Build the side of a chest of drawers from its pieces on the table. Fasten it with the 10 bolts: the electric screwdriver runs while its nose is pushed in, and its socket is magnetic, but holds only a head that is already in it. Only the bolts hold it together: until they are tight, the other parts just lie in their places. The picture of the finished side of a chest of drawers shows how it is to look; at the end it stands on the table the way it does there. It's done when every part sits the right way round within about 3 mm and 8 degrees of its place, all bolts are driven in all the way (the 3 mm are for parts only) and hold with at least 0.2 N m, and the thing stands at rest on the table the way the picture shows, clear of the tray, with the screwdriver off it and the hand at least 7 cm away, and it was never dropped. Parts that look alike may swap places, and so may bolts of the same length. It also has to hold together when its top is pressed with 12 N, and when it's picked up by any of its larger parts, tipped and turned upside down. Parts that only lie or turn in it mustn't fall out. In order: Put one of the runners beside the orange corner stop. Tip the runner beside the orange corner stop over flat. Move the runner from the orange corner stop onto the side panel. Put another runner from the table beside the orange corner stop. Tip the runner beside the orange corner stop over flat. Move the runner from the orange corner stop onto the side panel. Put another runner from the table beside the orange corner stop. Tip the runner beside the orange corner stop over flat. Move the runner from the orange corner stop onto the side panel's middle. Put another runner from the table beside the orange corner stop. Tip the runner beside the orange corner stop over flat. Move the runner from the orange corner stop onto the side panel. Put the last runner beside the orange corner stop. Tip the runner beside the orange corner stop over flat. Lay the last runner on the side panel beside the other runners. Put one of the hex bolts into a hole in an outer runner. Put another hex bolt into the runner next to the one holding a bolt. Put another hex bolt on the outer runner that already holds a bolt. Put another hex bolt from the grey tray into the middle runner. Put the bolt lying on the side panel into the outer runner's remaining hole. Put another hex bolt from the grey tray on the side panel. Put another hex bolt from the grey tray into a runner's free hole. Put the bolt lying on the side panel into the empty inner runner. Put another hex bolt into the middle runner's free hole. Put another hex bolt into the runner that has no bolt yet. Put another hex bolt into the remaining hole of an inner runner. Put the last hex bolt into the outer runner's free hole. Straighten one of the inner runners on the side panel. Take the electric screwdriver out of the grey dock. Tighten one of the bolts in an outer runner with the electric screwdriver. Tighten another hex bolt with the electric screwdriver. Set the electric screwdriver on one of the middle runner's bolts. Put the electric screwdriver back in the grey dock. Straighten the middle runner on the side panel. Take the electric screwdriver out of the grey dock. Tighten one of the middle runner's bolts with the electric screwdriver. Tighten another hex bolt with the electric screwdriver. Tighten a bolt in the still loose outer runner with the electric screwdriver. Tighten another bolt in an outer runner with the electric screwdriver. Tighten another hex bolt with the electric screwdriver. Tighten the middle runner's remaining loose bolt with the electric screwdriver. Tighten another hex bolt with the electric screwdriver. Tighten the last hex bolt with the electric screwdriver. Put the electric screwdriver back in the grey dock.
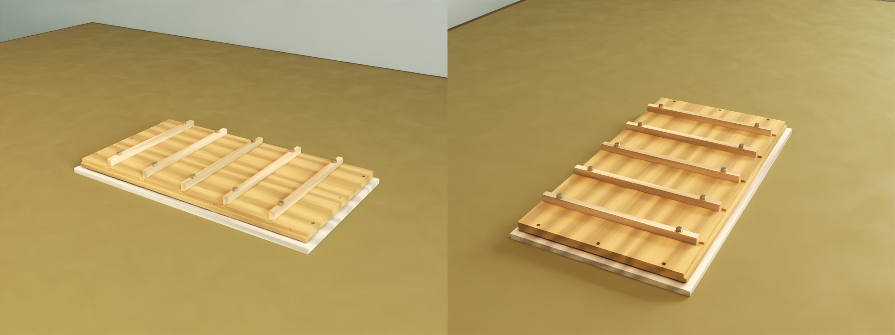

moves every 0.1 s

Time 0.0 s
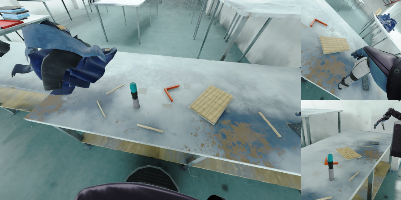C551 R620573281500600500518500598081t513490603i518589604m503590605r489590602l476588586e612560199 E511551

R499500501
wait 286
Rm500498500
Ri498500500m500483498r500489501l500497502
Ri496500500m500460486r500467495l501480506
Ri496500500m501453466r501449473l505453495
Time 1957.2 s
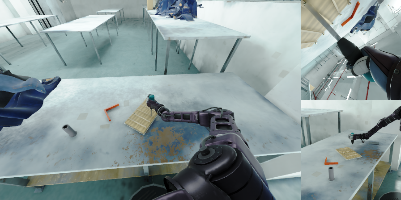C545 R502630385501498600400506502000t514538601i517544603m504539601r490543602l477549591e573592310 E466544

hold
Rl501499500
hold
hold
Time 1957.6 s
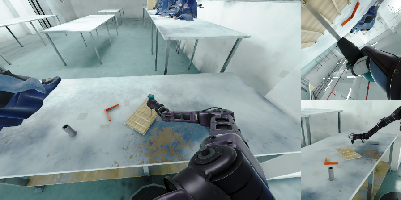C545 R502630385501498600400506501000t514538601i517544603m504539601r490543602l477550591e573592310 E466544

hold
hold
hold
hold
hold
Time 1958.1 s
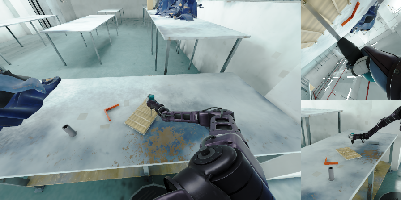C545 R502630385501498600400506501000t514538601i517544603m504539601r490543602l477550591e573592310 E466544

hold
hold
hold
hold
hold
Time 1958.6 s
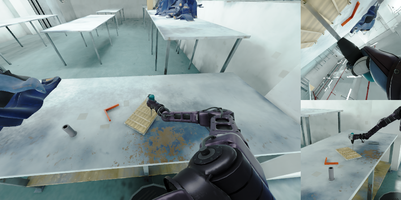C545 R502630385501498600400506502000t514538601i517544603m504539601r490543602l477550591e573592310 E466544

hold
hold
hold
hold
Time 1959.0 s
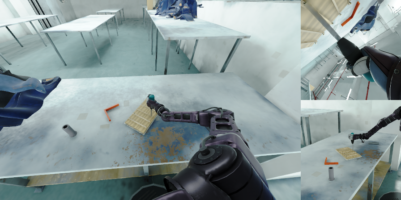C545 R502630385501498600400506501000t514538601i517544603m504539601r490543602l477550591e573592310 E466544

hold
hold
hold
hold
hold
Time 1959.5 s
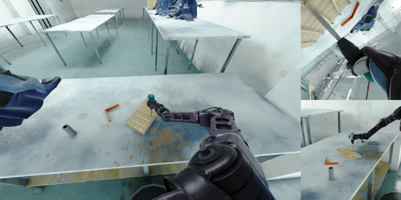C545 R502630385501498600400506501000t514538601i517544603m504539601r490543602l477550591e573592310 E466544

hold
hold
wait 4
Re499542466
hold
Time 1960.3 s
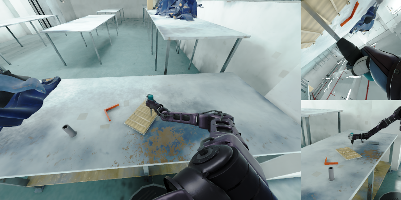C545 R500630385500498600400506500000t514538601i517544603m504539601r490543602l477551592e572595308 E466544

Rl500498499
hold
Rt504519490
hold
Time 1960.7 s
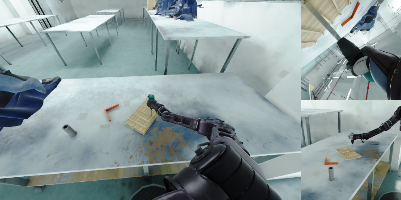C545 R502630385501498600400506501000t514538601i517544603m504539601r490543602l477549591e573602302 E466544

hold
Rt504518491
R499502499
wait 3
Rl500501500
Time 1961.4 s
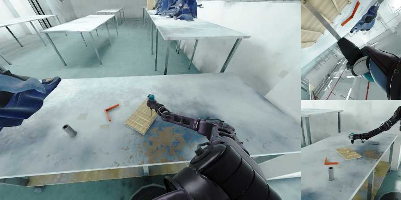C545 R502630385501498600400506502000t514538601i517544603m504539601r490543602l477549591e573602302 E466544

hold
hold
hold
hold
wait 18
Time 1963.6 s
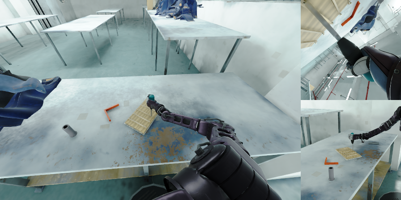C545 R502630385501498600400506502000t514538601i517544603m504539601r490543602l477550591e573602302 E466544

hold
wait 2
Re486537469
hold
hold
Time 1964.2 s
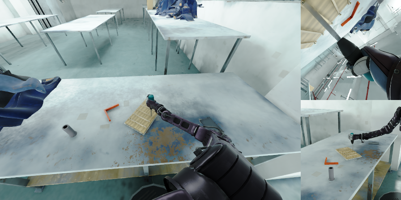C545 R502630385501498600400506501000t514538601i517544603m504539601r490543602l477551591e569611295 E466544

hold
hold
hold
hold
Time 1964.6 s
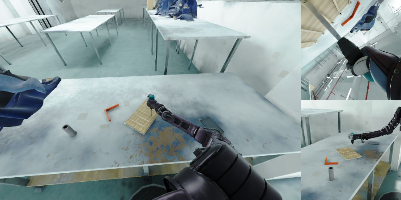C545 R502630385501498600400506502000t514538601i517544603m504539601r490543602l477550591e569611294 E466544

hold
hold
hold
Rl501500500
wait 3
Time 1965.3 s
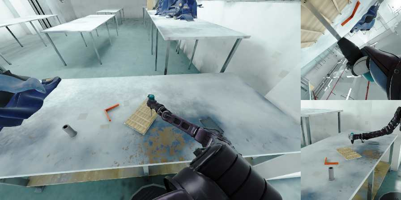C545 R502630385502498600400506502000t514538601i517544603m504539601r490543602l478551591e569611294 E466544

Rl500501500
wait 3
R499502498
hold
hold
Rl500500501
hold
hold
Rl500498500
hold
hold
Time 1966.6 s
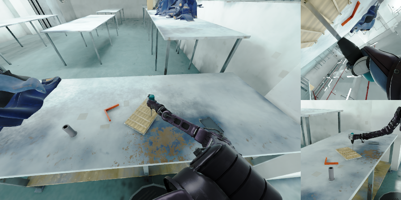C545 R502630385502498600400506502000t514538601i517544603m504539601r490543602l477551592e569611294 E466544

Rl501498500
hold
hold
R498501498l501498499
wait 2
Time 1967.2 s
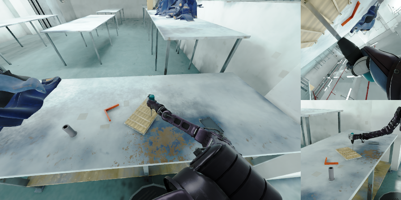C545 R502630385501498600400506502000t514538601i517544603m504539601r490543602l478549591e569611294 E466544

Rl501500500
Rl500501500e477530474
hold
hold
